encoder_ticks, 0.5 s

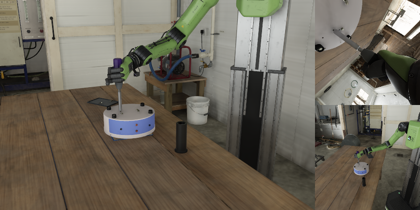R joints 0 37 85 -11 -57, 575 -480 241, 67 -73 -14, 70 68 -21, 0, tips 35 66 101, 20 38 68, 6 37 68, -9 33 64. Torso joints 841. Base. Camera 1530 242 508, -85 -43 -31, -45 89 -1
2043,2469,3011,1920,1402,0,35,66,101,20,38,68,6,37,68,-9,33,64,841,0,0,2048

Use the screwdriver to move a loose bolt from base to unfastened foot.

2019,2496,3026,1960,1446,0,34,69,99,21,44,57,5,45,56,-10,43,48,841,0,0,2048
